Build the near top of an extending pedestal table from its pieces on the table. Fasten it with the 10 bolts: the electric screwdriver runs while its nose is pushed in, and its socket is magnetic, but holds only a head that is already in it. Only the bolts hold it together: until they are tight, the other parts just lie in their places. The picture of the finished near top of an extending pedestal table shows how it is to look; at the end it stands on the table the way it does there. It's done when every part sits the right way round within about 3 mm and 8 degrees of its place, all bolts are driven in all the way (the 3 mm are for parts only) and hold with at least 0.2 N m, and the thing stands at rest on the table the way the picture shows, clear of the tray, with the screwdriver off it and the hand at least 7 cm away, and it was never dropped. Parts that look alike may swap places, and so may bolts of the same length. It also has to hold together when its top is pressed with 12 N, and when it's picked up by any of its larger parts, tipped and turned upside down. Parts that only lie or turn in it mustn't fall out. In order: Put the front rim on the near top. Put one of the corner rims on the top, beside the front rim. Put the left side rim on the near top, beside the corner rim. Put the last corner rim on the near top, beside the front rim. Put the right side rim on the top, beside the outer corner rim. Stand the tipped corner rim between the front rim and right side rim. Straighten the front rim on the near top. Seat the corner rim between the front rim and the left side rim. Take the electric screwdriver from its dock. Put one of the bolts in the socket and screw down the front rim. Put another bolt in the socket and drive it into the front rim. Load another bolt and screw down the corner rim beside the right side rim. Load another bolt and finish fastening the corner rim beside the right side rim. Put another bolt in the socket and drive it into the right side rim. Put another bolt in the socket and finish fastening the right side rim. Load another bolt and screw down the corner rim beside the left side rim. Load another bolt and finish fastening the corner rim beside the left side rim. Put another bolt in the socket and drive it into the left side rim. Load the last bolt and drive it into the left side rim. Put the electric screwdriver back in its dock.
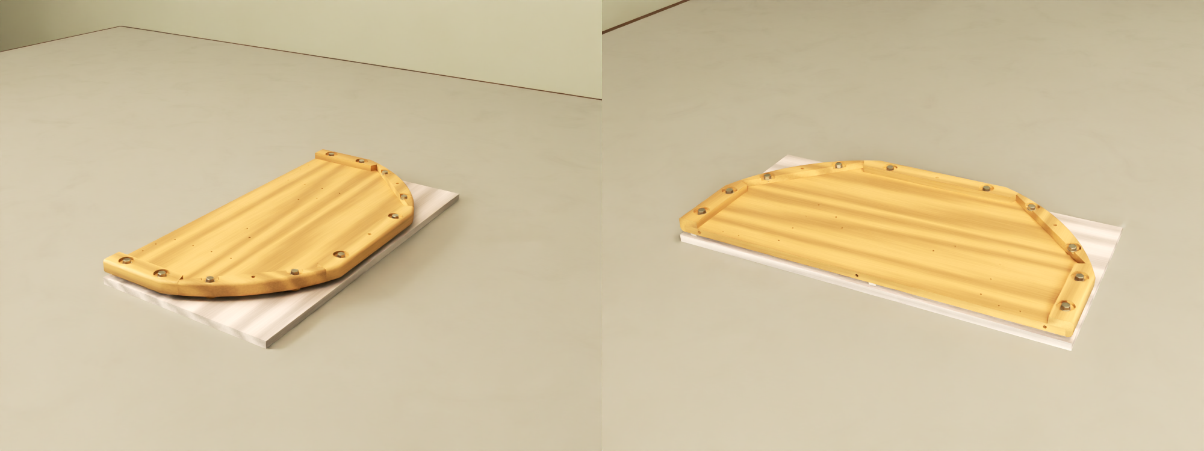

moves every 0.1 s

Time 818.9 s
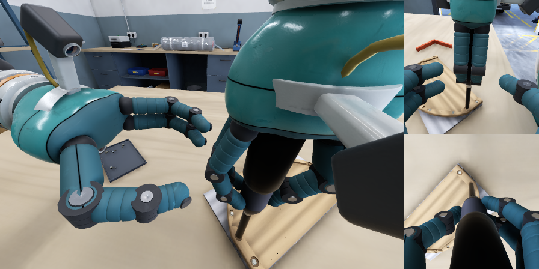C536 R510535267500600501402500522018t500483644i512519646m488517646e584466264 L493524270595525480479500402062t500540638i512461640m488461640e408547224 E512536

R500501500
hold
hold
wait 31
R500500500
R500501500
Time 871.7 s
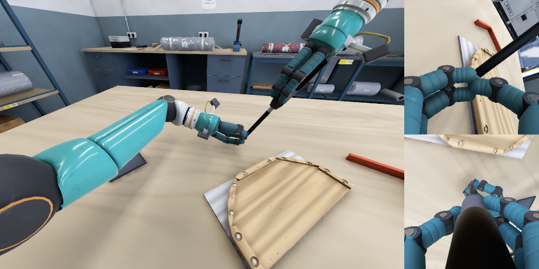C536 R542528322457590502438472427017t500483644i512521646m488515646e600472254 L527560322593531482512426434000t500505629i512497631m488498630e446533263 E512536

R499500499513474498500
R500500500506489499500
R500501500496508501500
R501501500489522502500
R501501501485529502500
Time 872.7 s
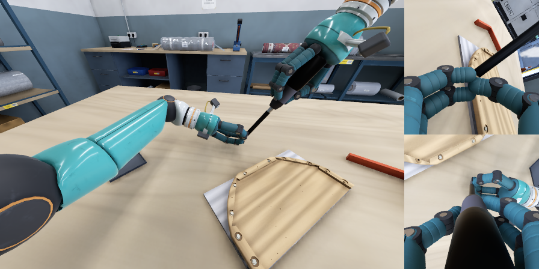C536 R542528322453588501412454489017t500483644i512520646m488515646e601471253 L527560322593531482512426434000t500505629i512496631m488498630e446533263 E512536

R500501500496509501500
L500499500
hold
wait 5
Lt500499499i500502499m500501499
Lt500501500i500501500m500501500
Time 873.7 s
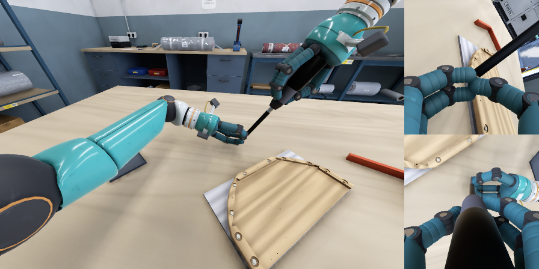C536 R543528322453588502412453494017t500483644i512520646m488515646e601471253 L526560322593531482512426434000t500505629i512496631m488497630e446533263 E512536

Lt500502500i500498500m500498500
Lt500503500i500497500m500497500
Lt500504500i500495500m500495500
Lt500509500i500492499m500491500
Lt500509501i500493499
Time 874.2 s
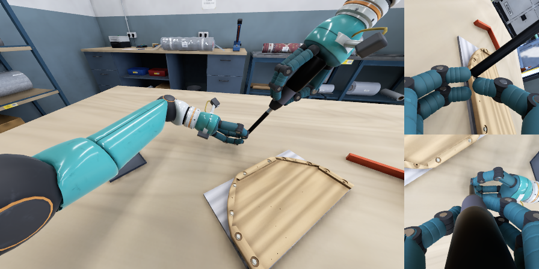C536 R542529322453588502412453494017t500483644i512520646m488515646e601471253 L527559322593531482512426434004t500512629i512490631m488491630e446533263 E512536

Lt500508500
Lt500502500i500498500
Lt500499500
Lt500499500i500499500m500497500
hold
R501498500 Lt500501500
R502496499
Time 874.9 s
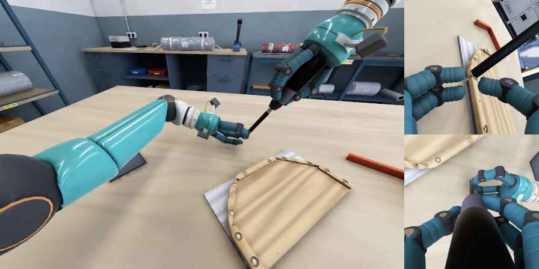C536 R543528322453588502412453494017t500483644i512520646m488515646e601471253 L527560322593531482512426434013t500515629i512485631m488485630e446533263 E512536

R503494499
R503492498
R503492499i500469484
R503494500
R502496500
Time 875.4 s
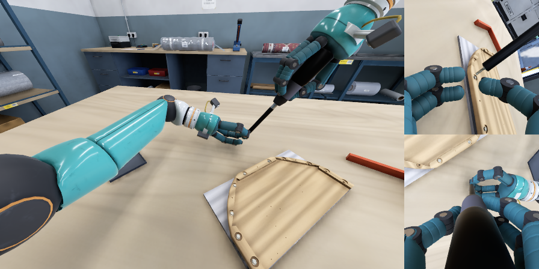C536 R544525321453588502412453494017t500483644i512520646m488515646e602469252 L527560322593531482512426434014t500516629i512485631m488485630e446533263 E512536

hold
hold
hold
hold
hold
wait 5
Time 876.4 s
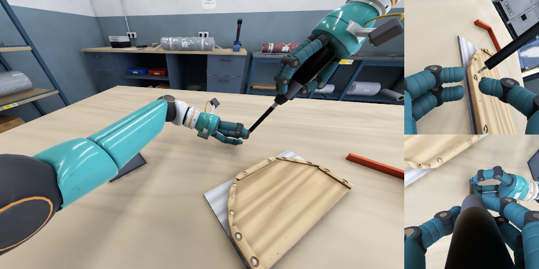C536 R544525321453588502412453494017t500483644i512520646m488515646e602469252 L527560322593531482512426434014t500516629i512485631m488485630e446533263 E512536

hold
hold
R502497500 L498500500
R504494500 L492498501
R506492497499500497500 L485493501501500500500t500502500i500498500m500498500
R507495492499500490500 L482486499506500499500
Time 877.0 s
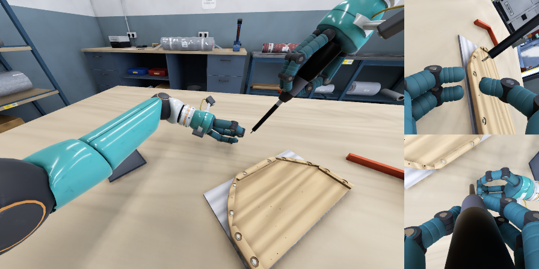C536 R546523321455589501411455494017t500483644i512520646m488515646e603468252 L523558322593532482512427433015t500516629i512485631m488484630e443534263 E512536

R507499488499501484500 L486477495513501497500t500506500i500494500m500494500
R508502486499501481500 L497467489521501495500t500508500i500492500m500492500
R509504486499500480500e494482504 L507461485528501494500t500506500i500494500m500495500
R509507487498500480500 L514460482531502495500t500511500i500489500m500489500
R507509489498501483500 L515460481531501495500t500504500i500496500m500496500
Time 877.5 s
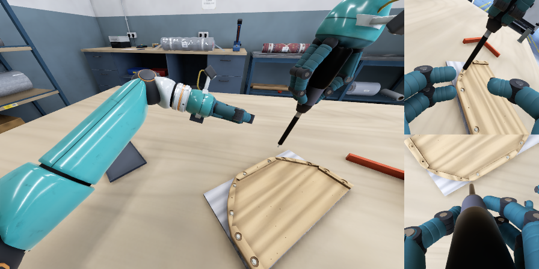C536 R552526313491600499401491496017t500483644i512520646m488515646e601459253 L524538316596529495506466406036t500527629i512474631m488474631e440540253 E512536

R504515493499500489500 L515461480530501496500t500509502i500489503m500489503
R502517497500500494500 L516465482525501497500t500502501i500497500m500497500
R501514499 L518477488517500498500t500506504i500490507m500490507
R500509500m500486495 L518490494509500499500t500508508i500492507m500493507
L514497498i500493507m500493507
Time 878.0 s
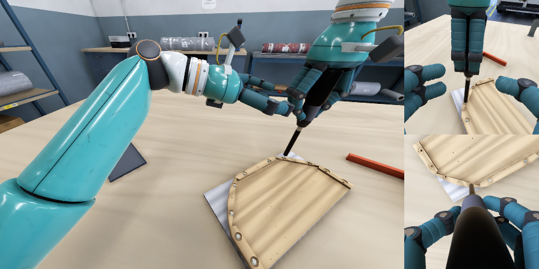C536 R553533312499600499400499496017t500483644i512521646m488515646e599461255 L532525309597525504505499400054t500535634i512464637m488464636e443543248 E512536

L509499501501500500500
hold
hold
hold
hold
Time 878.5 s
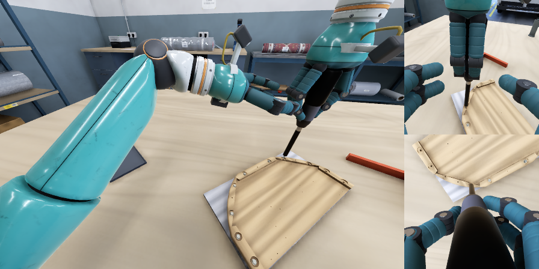C536 R553533312499600499400499496017t500483644i512521646m488515646e599461255 L534525309597525504505500400062t500540639i512461640m488461640e444542248 E512536

hold
hold
Rt500528486
hold
hold
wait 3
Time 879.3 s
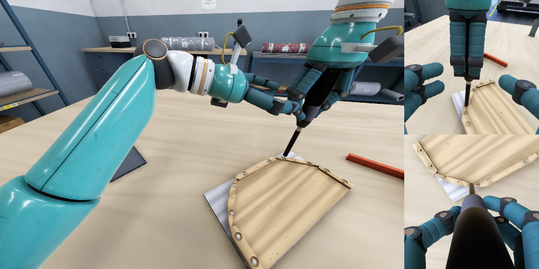C536 R553533312499600499400499496017t500483644i512520646m488515646e599461255 L534525309597525504505500400061t500539639i512461640m488461640e444542248 E512536

hold
hold
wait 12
R500500499
R501500499
R501501500
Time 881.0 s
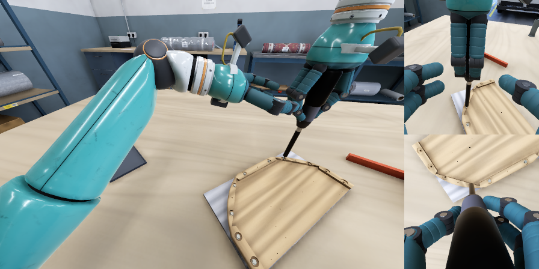C536 R553534312499600499400499496017t500483644i512520646m488515646e599461255 L534525309597525504505500400061t500539639i512461640m488461640e444542248 E512536

R500501500
R499502499
R500502499
hold
hold
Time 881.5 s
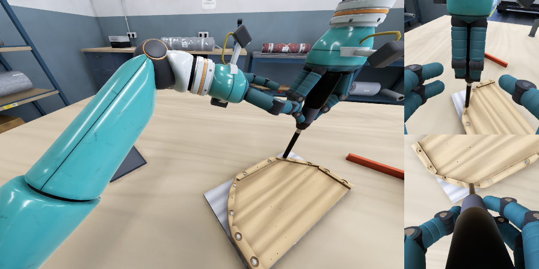C536 R553534311499600499400499496017t500483644i512520646m488515646e599462255 L534525309597525504505500400061t500539639i512461640m488461640e444542248 E512536

R500500500
hold
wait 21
R501499500
R501498501
hold
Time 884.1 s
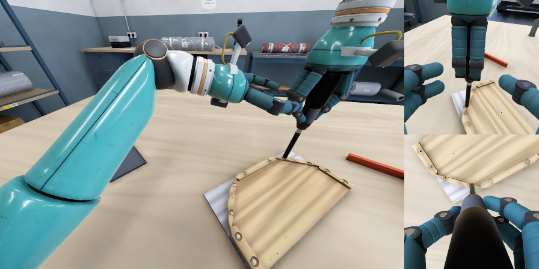C536 R553534312499600499400499496017t500483644i512520646m488515646e599462255 L534525309597525504505500400061t500539639i512461640m488461640e444542248 E512536

hold
R500499500
R500500500
R500501500
hold
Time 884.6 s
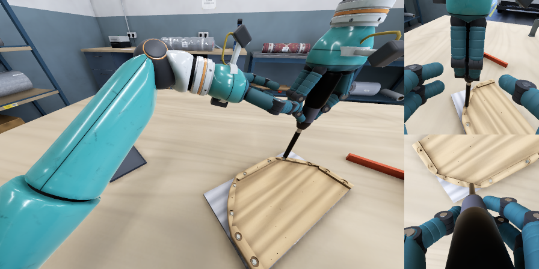C536 R553534312499600499400499496017t500483644i512520646m488515646e599462255 L534525309597525504505500400061t500539639i512461640m488461640e444542248 E512536

R500501500
hold
R500502499
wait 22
R500501500
R500498500
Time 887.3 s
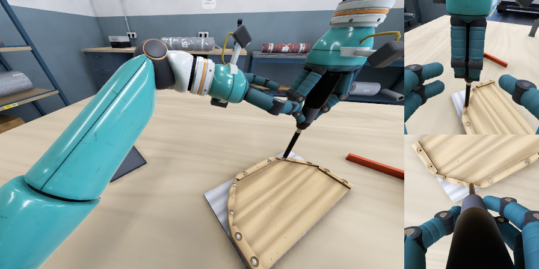C536 R553534312499600499400499496017t500483644i512520646m488515646e599462255 L534525309597525504505500400061t500539639i512461640m488461640e444542248 E512536

R500496501
R500495501
R499495501
hold
R500499500
hold
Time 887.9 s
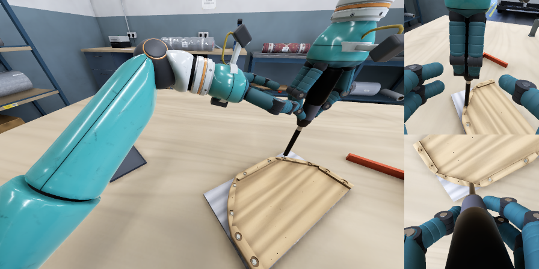C536 R553533312499600499400499496017t500483644i512520646m488515646e599461255 L534525309597525504505500400061t500539639i512461640m488461640e444542248 E512536

hold
hold
hold
hold
hold
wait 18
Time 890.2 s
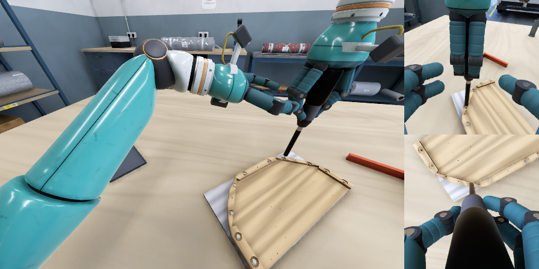C536 R553533312499600499400499496017t500483644i512520646m488515646e599462255 L534525309597525504505500400061t500539639i512461640m488461640e444542248 E512536

hold
hold
R500501500
R500502499
R500502500
R500501500
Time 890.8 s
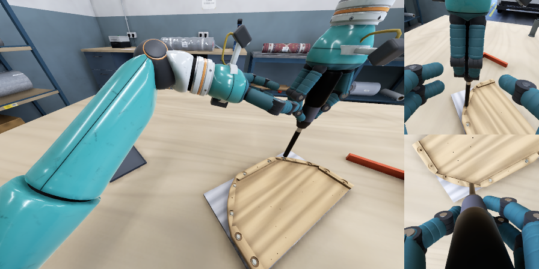C536 R553534312499600499400499496017t500483644i512520646m488515646e599462255 L534525309597525504505500400061t500539639i512461640m488461640e444542248 E512536

hold
R500500499
R500500500e499497501
hold
R500500500
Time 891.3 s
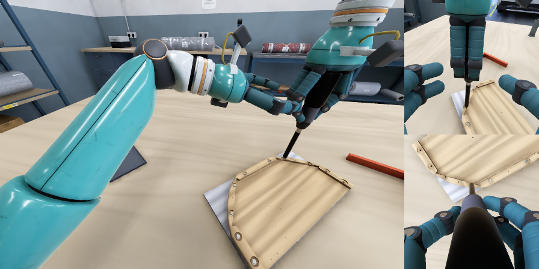C536 R553534312499600499400499496017t500483644i512520646m488515646e599461255 L534525309597525504505500400061t500539639i512461640m488461640e444542248 E512536

hold
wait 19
R500499500
R500498500
R499497500
hold
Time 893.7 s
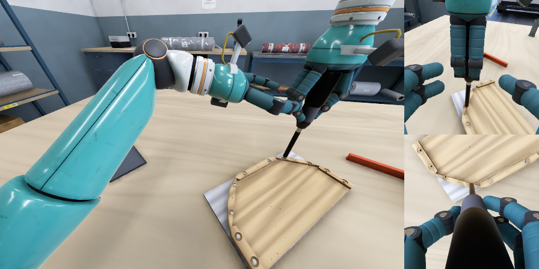C536 R553534312499600499400499496017t500483644i512520646m488515646e599461255 L534525309597525504505500400061t500539639i512461640m488461640e444542248 E512536

hold
hold
R500499500
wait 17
R500500500
R500501500
R500501500
R500501500
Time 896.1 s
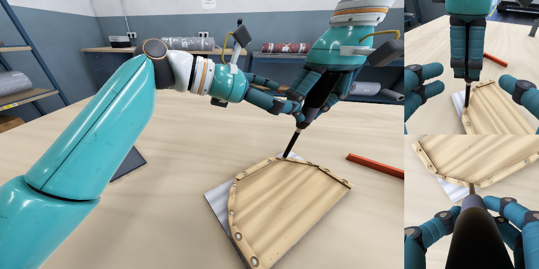C536 R553534312499600499400499496017t500483644i512520646m488515646e599461255 L534525309597525504505500400061t500539639i512461640m488461640e444542248 E512536

hold
R500500500
R500500500
hold
R500500500
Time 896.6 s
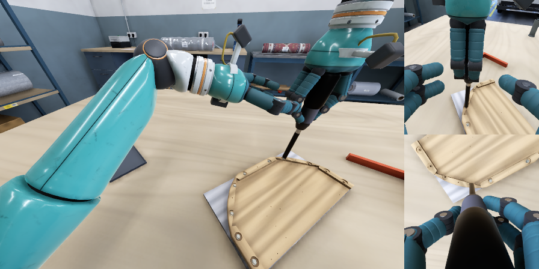C536 R553535312499600499400499496017t500483644i512520646m488515646e599462255 L534525309597525504505500400061t500539639i512461640m488461640e444542248 E512536

R500500500
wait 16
Rm500485494
hold
hold
R500500500
R500501500
R499501499
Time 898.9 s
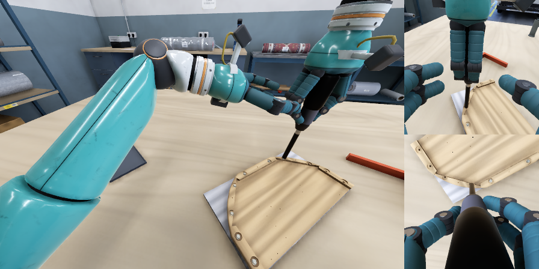C536 R553536312499600499400499496017t500483644i512520646m488514646e599462255 L534525309597525504505500400061t500539639i512461640m488461640e444542248 E512536

R499501499
hold
R500500500
R500500500
R500501500
hold
R500502499
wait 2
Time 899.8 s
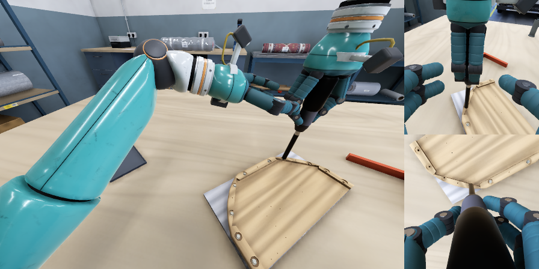C536 R553536312499600499400499496017t500483644i512520646m488514646e599462255 L534525309597525504505500400061t500539639i512461640m488461640e444542248 E512536

hold
hold
hold
L501499500
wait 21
Rt500525487i500471486m500488495
Rt500521490i500474488m500491497 L505500500500500498500
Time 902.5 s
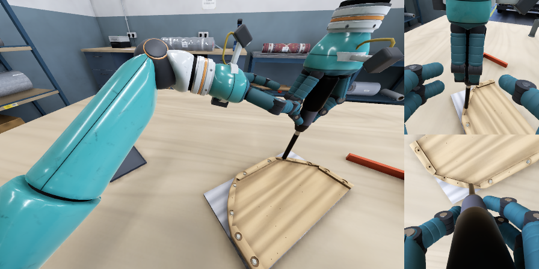C536 R553536312499600499400499496017t500483644i512520646m488514646e599462255 L535525309597525504505500400061t500539639i512461640m488461640e444542248 E512536

R501501500t500519492i500476489m500493498 L512499499500500496500
Rt500517493i500478490m500495498 L519500499500500494500
Rt500515494i500479491m500496498 L524501501500500492500t500499500i500501500m500501500
R500501500t500514495i500480492m500496499 L526501502501500491500t500500499i500501499m500501499
Ri500481492m500497499 L526501502501500491500t500498497i500504494m500504494
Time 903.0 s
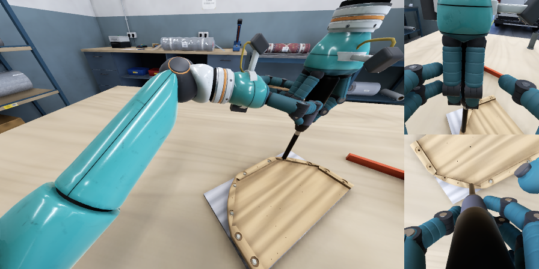C536 R553536312499600499400499496018t500483644i512521646m488515646e599462255 L545525309599513504504500400061t500539638i512462640m488462639e451541246 E512536

Rt500513496i500482493 L523501501500499492500t500496493i500505493m500505493
L519502501500499493500t500492492i500504493m500505493
Rm500497499 L513502501500500495500t500492494i500504496m500505496
Rt500513495 L509502500500500497500i500504498m500505498
Rm500498500 L505501500500500498500t500501500i500505499m500504499
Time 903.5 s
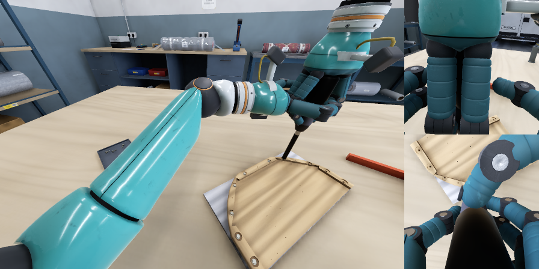C536 R553536312499600499400499496019t500482645i512521646m488516646e599462255 L555525310600501504504500400044t500530630i512468632m488469631e458540245 E512536

Lt500502500
Rt500512495 Lt500501500i500502499
Lt500498500i500505500m500505500
Lt500497500i500505500
Lt500493500i500505500m500501500
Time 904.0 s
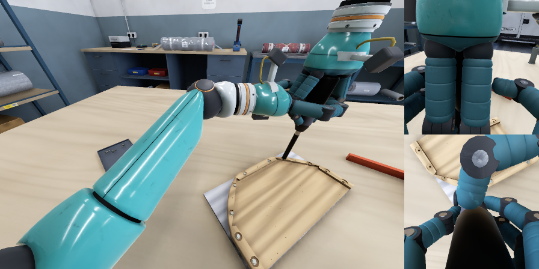C536 R553536312499600499400499496019t500482645i512521646m488516646e599462255 L555525310600500504504500400039t500530630i512475631m488474631e458540245 E512536

Rt500512496 Li500500499
Rm500498499
Lt500497500
Lt500498500
Lt500497500
hold
Lt500498500
Lt500503500
Lt500500498i500503499m500504498
Lt500496497i500506498m500507498
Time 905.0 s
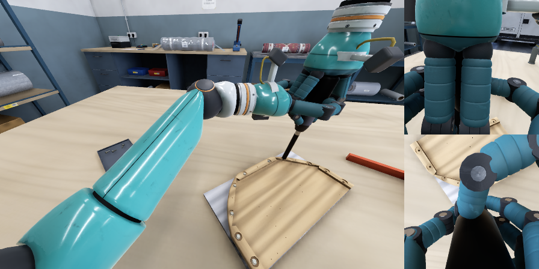C536 R553536312499600499400499496019t500482645i512521646m488516646e599462255 L555525309600501504504500400033t500524629i512474630m488473631e458540245 E512536

Lt500492496i500508497m500508497
Ri500483494
Lm500507497
Li500506498
Ri500482493
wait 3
R500502500
R500503500 L500501500
L500502500m500507498
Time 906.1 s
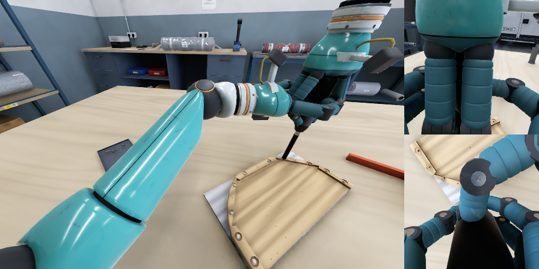C536 R553536312499600499400499496019t500482645i512521646m488516646e599462255 L555526309600500504504500400029t500521628i512476630m488475630e458540245 E512536

R501504501 L501502500e496501501
L501502500
Le495500503
R500503500
R500504500
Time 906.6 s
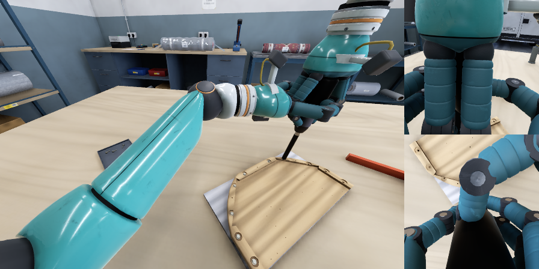C536 R553537312499600499400499496019t500482645i512521646m488516646e599463255 L555526309600501504504500400029t500521628i512476630m488475630e456540246 E512536

L501502500
R500504501
Ri500482493
L500501500
Lt500494498
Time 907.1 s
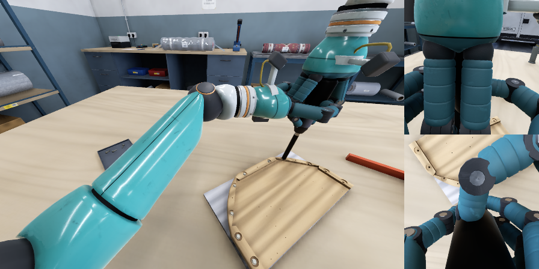C536 R553537312499600499400499496019t500482645i512521646m488516646e599463255 L555527310600501504504500400029t500521628i512476630m488475630e456540246 E512536

hold
L500501500
R500503501
hold
Ri500483494
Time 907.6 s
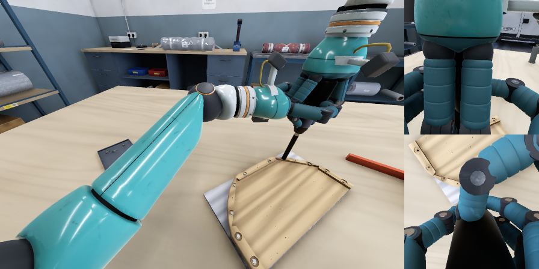C536 R553537312499600499400499496019t500482645i512521646m488516646e599463255 L555527310600501504504500400029t500521628i512476630m488475630e456540246 E512536

R501503501 L500502500
hold
R500503501
L501502501
R500503501t500512495i500482493 L500502501
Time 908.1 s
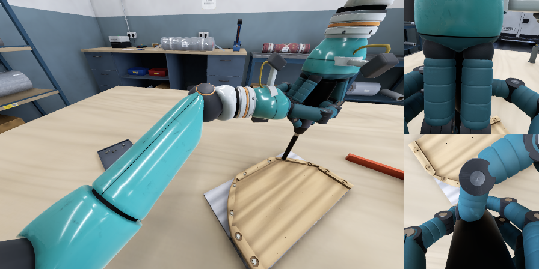C536 R553538312499600499400499496019t500482645i512521646m488516646e598463255 L555527310600501504504500400029t500521628i512476630m488475630e456540246 E512536

hold
hold
R500503500
R501503500 L501501500
hold
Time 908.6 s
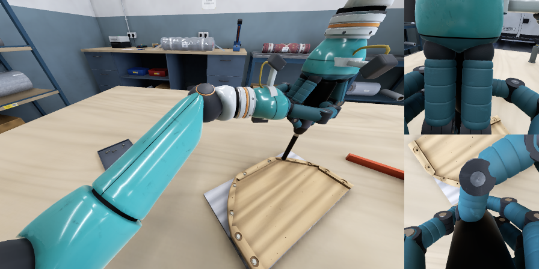C536 R553538312499600499400499496019t500482645i512521646m488516646e599464255 L555527310600501504504500400029t500521628i512476630m488475630e456540246 E512536

Ri500483494
R500503501 L500501500
Ri500482494
R500504501m500498500 L500502500
Ri500483494
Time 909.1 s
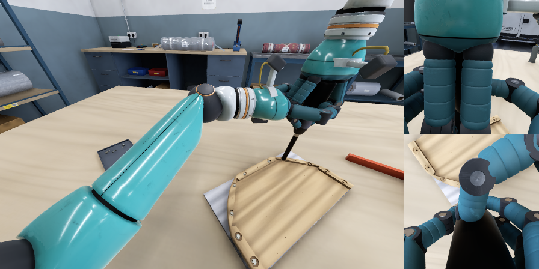C536 R553538312499600499400499496019t500482645i512521646m488516646e598464255 L555528310600501504504500400029t500521628i512476630m488475630e456540246 E512536

hold
hold
hold
hold
Ri500482493m500497499 Lt500492496i500506499m500507498
